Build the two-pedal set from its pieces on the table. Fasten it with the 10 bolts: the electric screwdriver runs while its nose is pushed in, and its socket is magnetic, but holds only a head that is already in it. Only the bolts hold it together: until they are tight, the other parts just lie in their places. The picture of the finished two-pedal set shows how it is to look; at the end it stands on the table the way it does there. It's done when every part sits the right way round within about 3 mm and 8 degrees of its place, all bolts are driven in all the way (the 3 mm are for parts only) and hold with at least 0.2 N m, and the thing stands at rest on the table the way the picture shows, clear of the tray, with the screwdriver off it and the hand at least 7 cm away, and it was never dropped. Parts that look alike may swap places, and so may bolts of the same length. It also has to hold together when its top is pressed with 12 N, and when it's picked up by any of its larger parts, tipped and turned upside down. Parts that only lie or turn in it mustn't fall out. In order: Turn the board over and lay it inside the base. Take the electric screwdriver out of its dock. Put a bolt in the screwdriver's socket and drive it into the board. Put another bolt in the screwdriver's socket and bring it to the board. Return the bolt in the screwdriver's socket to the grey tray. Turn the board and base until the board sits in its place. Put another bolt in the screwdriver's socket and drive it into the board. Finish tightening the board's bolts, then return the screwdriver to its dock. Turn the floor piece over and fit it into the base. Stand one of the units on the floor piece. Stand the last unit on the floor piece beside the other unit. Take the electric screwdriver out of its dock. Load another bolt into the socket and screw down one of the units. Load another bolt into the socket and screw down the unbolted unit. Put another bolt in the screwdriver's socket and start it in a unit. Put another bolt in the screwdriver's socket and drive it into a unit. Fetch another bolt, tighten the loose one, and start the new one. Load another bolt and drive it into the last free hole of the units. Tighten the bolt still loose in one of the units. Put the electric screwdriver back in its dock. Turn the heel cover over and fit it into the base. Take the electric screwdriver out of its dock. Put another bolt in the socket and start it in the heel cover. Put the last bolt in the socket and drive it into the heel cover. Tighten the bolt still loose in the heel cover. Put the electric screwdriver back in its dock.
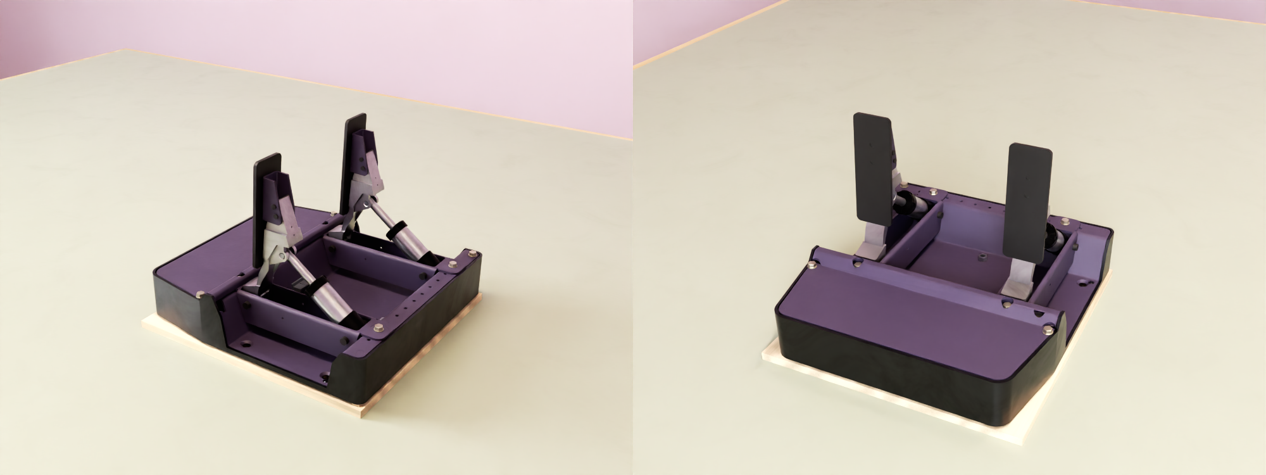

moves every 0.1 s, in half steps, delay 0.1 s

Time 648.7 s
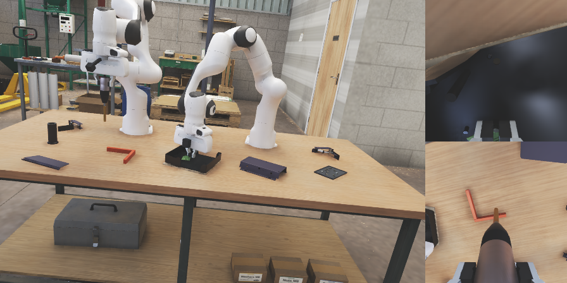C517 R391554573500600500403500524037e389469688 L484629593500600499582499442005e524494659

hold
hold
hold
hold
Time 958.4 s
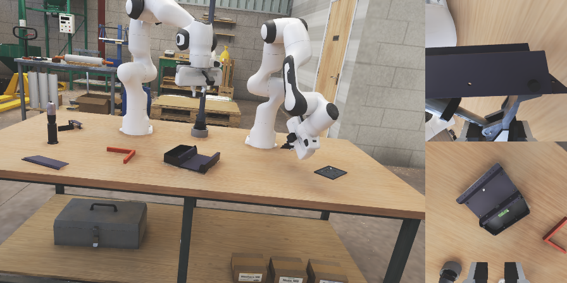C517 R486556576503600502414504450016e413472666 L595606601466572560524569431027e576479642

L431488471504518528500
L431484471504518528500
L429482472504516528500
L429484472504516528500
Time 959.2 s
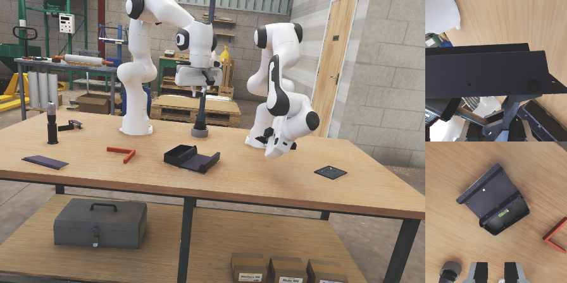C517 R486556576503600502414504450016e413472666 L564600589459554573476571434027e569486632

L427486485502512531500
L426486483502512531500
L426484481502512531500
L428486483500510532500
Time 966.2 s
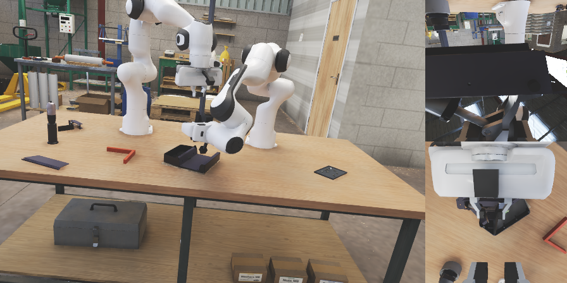C517 R486556576503600502414504450016e413472666 L488586580450500587413495450027e556512614

R503520501
R504532501502500499500
R505544502
R504548501
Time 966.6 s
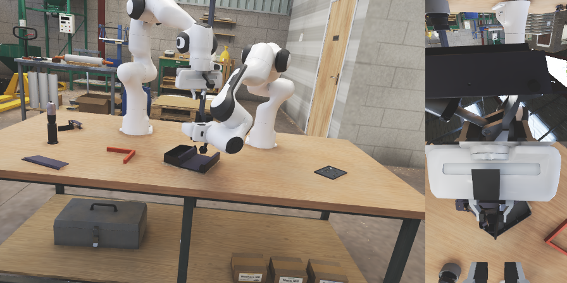C517 R487559577503600502414504450016e414472665 L489586580450500587413495450027e556512614

R503548501
R502542499
R502536499
R500526500
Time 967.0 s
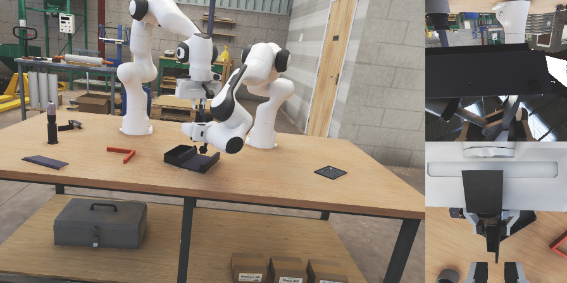C517 R488570577503600503414505450016e418473663 L488586580450500587413495450027e556511614

R500518500500500500500
R502512499
R502508499
hold
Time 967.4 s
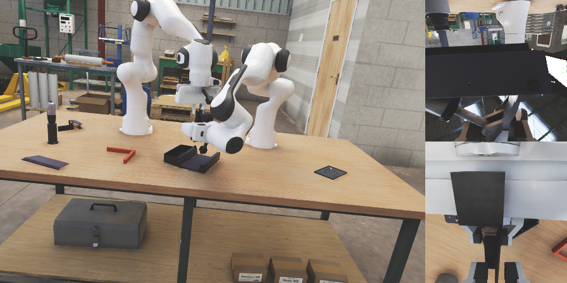C517 R488574577503600503414504450016e420474662 L489586580450500587413495450027e556511614

hold
hold
R500498500500500500484
hold
R500500500
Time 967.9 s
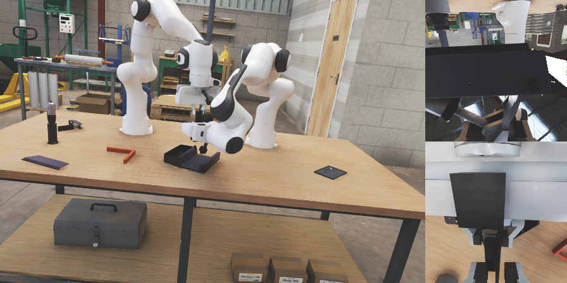C517 R488575577503600503414504450015e420474662 L488586580450500587413495450027e556512614

hold
hold
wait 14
L500500500500500500515
hold
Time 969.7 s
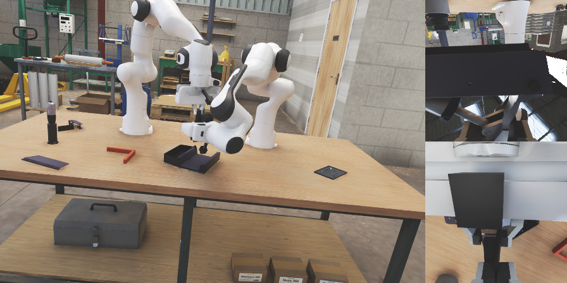C517 R488575577503600503414504450003e420474662 L489586580450500587414495450027e556511614

hold
hold
hold
L500500500
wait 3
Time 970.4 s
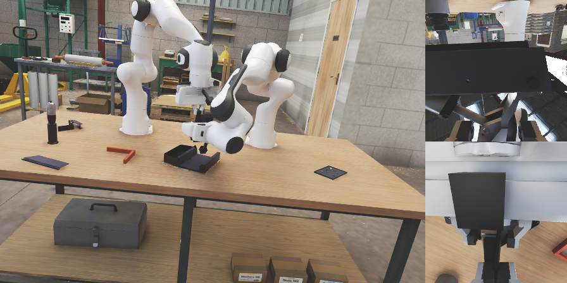C517 R488575577503600503414504450003e420474662 L489586580450500587414495450042e556511614

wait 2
L501500497
L504500492
L507500485
L512502475
L520502461
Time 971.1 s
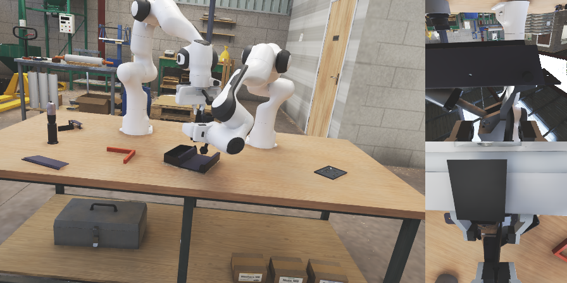C517 R488575577503600503414504450003e420474662 L489586578450500587414495450042e556512613

L526500453
L528496452
L524498460
L517500471
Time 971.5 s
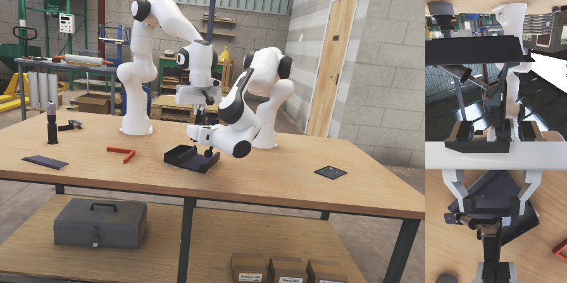C517 R488575577503600503414504450003e420474662 L495586568450500587413495450042e559518610

L509500482
hold
L501500497
hold
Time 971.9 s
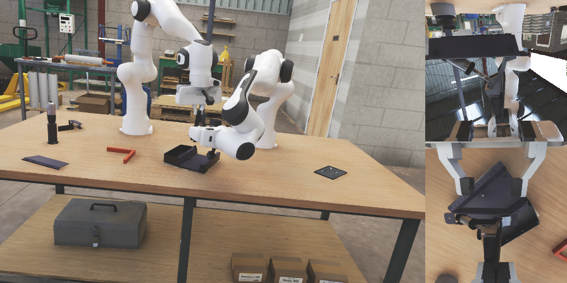C517 R488575577503600503414504450003e420474662 L497585565450500587414495450042e560522608

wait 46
L502500499499500498500
R497500499500504500500 L506502500500500494500
R495504498500510500500 L511502500500498487500
R492508496500518500500 L518502502500498481500
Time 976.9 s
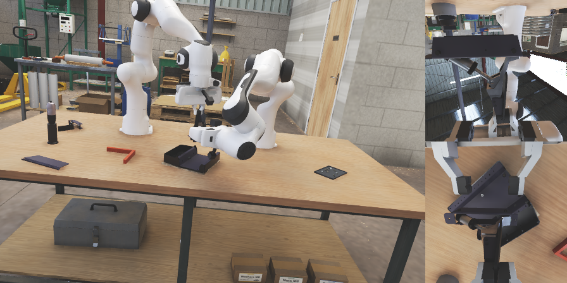C517 R488575576503600503413504452003e420474662 L498586565450501586414498450042e560522608

R490510495500524500500 L524500502498498475500e493470515
R489512493500530500500 L530502502496498470500
R489516493500534500500 L531502504496498465500
R488518496500534500500 L534504505496496465500
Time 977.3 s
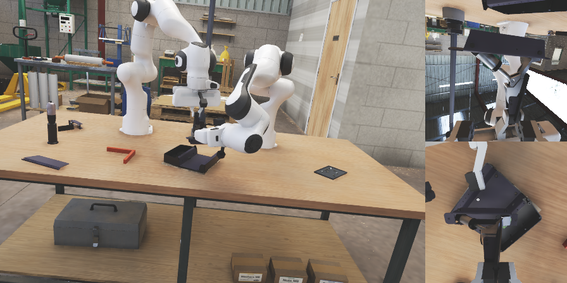C517 R486577575504600502406504467003e420474661 L502586565449510585415511448042e559515611

R488516496500534500500e508502504 L530504507496496465500
R487516494498534501500 L533502503496494465500
R490518495498532501500 L533500503496494465500
R490518495499532498500 L533502503494492466500
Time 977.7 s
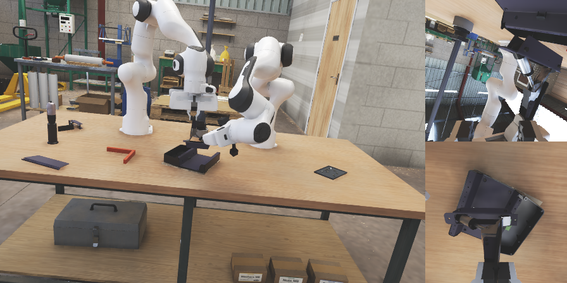C517 R483581574504600501400504493003e422475661 L509587566451525583423532445042e559507615

R490518495499534498500 L533502503494492466500
R492518494500534500500 L537502502494490466500
R494520496500532500500 L535502503495490468500
R494520496500526500500 L535500503495488468500
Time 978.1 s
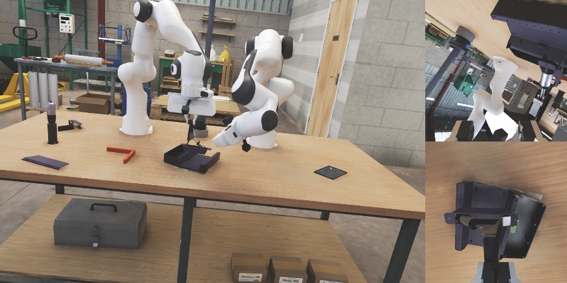C517 R481586573504600499402504521003e424476660 L518587567453541578440550438042e559500621

R493518498499520498500 L532500506495488468500
R496514499499512498500 L531500504495486468500
R497510499500508500500 L531502504493486468500
L533500503493484468500
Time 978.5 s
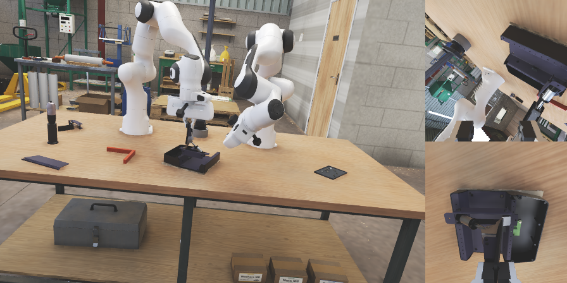C517 R480589573505600498406505533003e425477659 L524588568457552573457559432042e560493626

L533500503494484470500e499474532
L535502503494484470500
L535504503494482470500
L535502503492480471500
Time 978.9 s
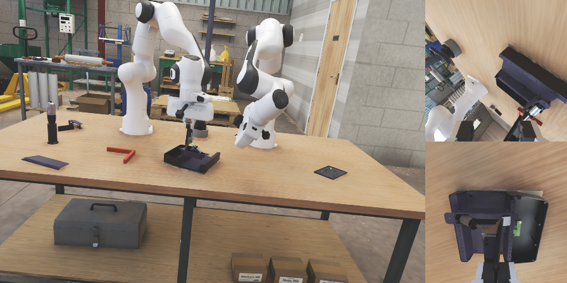C517 R480590572504600499406504535003e426477659 L532588569462566565483564425042e560488633

L533502503492480471500
L532500501491480474500
L533500503491480474500
L533500503491478474500
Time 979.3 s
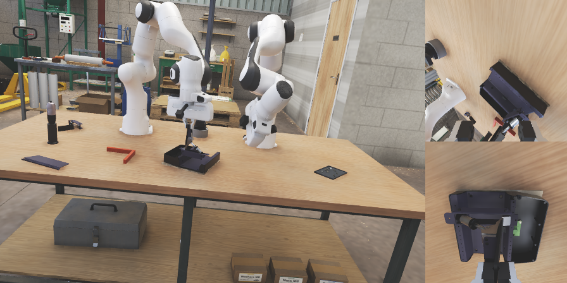C517 R480590572504600499406504535003e426477659 L538589569466575556506561421042e562483639

L532500501491478475500
L532502501491478475500
L532500501490476476500
L533502503490476478500
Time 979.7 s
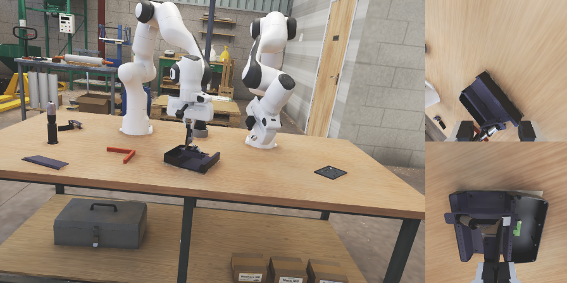C517 R480590572504600499406504535003e426477659 L545589570473584546530553421042e565478646

L535502505490476478500
L531502504488476479500
L531500504486474479500
L535500505487474481500
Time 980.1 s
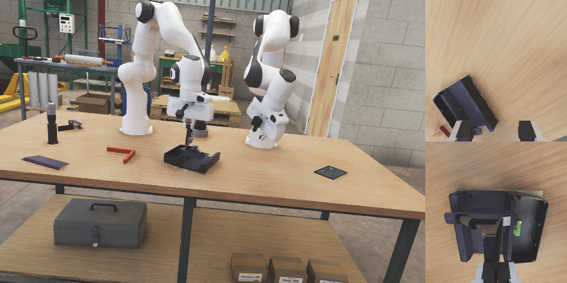C517 R480590572504600499406504535003e426477659 L553589571480592533555538426042e569475652

L535500503488474483500
L532500501488472483500
L532502501488472483500
L533500503486474484500
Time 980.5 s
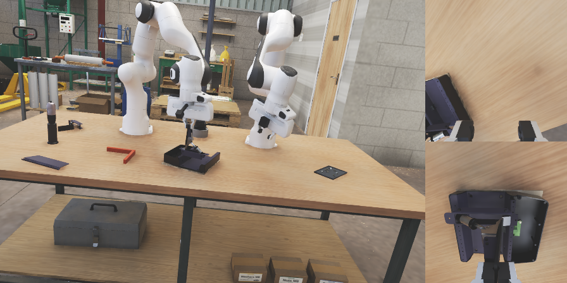C517 R480590572504600499406504535003e426477659 L561589571487597521574524437042e574472658

L535498503484472484500
L532498501485472486500
L532500501485474488500
L528500503486476490500
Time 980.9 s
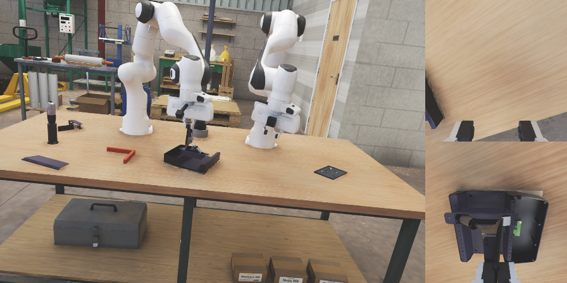C517 R480590572504600499406504535003e426477659 L567589572494599510586510451042e579471664

L524498502489480491500
L517498500492486494500
L511500500495492498500
L504500501
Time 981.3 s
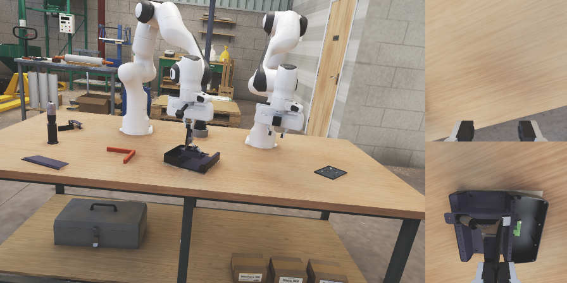C517 R480590572504600499406504535003e426477659 L572589572499600500594501465042e582470668

L500500500499500498500
L500500500
hold
hold
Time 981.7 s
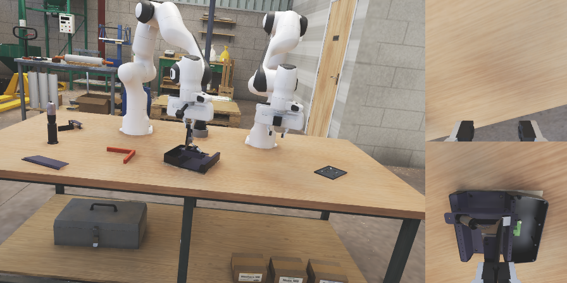C517 R480590572504600499406504535003e426477659 L573589572500600499594500465042e582470668

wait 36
R500500500
R500504500
R502510499
R502516499
R500522500
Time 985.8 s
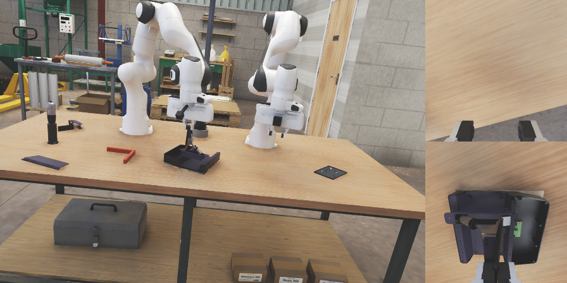C517 R480592572504600499406504535003e427477659 L573589572500600500594500465042e582470668

R497524499
R498520501
R500514500
R500510500
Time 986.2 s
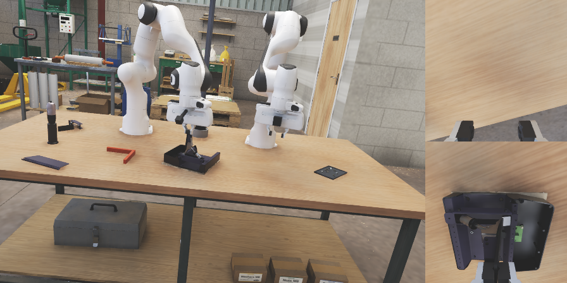C517 R480596572504600499406504535003e429479657 L573589572500600500594500465042e582470668

R500508500
R503506501
hold
R500500500
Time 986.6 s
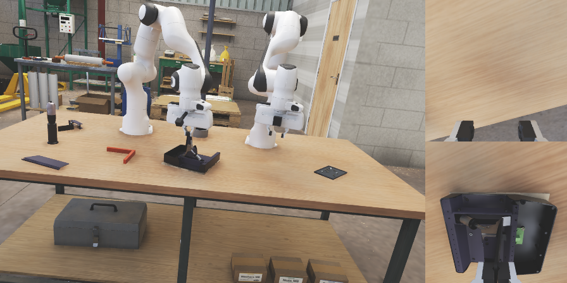C517 R480598573504600499406504535003e431480657 L573589572500600500594500465042e582470668

R499500498
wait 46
R500498500
R503496501
hold
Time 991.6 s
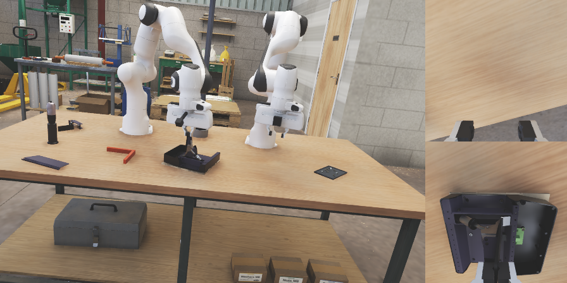C517 R480598572504600499406504535003e431480656 L573589572500600500594500465042e582470668

R500496500
hold
hold
R500500500
R500502500
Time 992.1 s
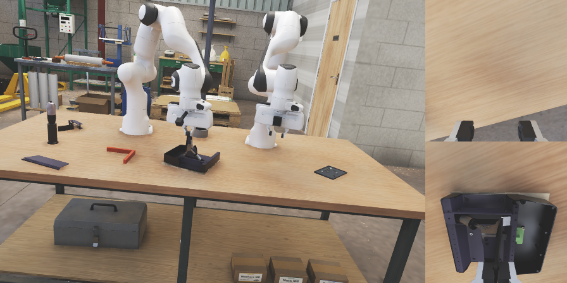C517 R480598573504600499406504535003e430480657 L573589572500600500594500465042e582470668

hold
R500500500
R500500500
hold
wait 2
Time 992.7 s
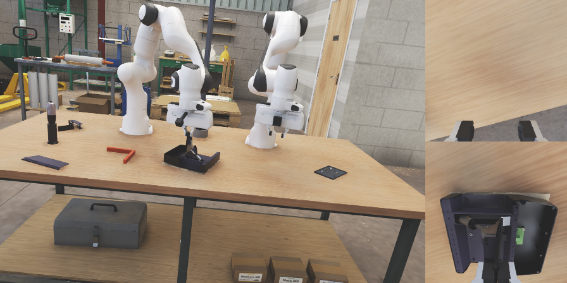C517 R480599573504600499406505535003e431480657 L573589572500600500594500465042e582470668

R500498500502500499514
R500500500502500499513
R500500500500500500500
hold
hold
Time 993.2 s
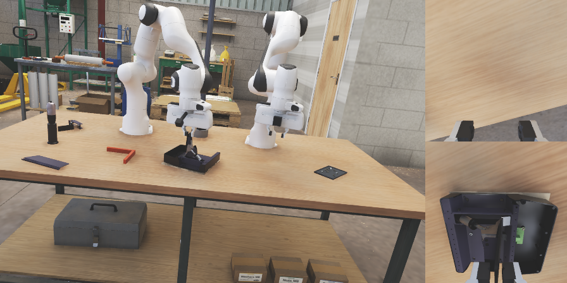C517 R480599573505600499406505535016e431480656 L573589572500600500594500465042e582470668

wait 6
R500498500
R500494500
R500488500
R500482500
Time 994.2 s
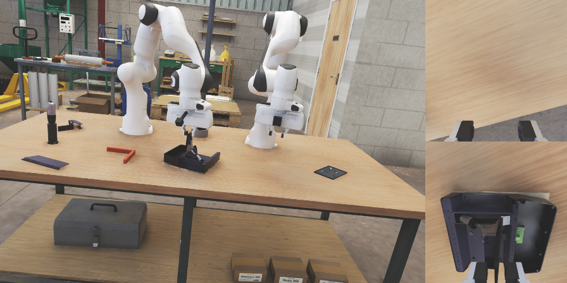C517 R480598573504600499406505535016e430480657 L573589572500600500594500465042e582470668

R497476499
R497472499
R497476499
R500484500
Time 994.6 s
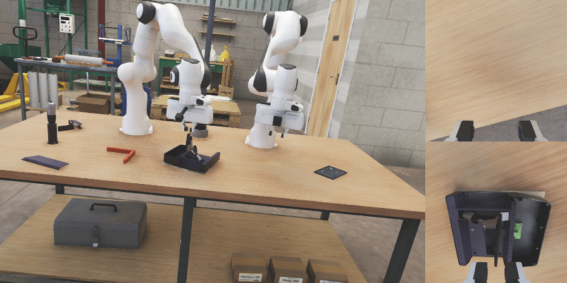C517 R480593573505600499406505535016e427478658 L573589572500600500594500465042e582470668

hold
R500498500
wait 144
R500500500500500500526
R493498498
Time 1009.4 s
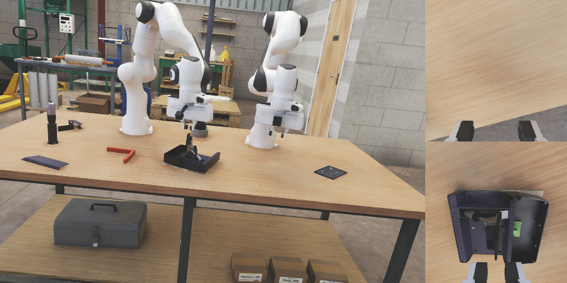C517 R480591572504600499406505535016e426477659 L573589572500600500594500465042e582470668

R483498495500502500500
R467496490
R449494488500502500500
R432492486500504500500
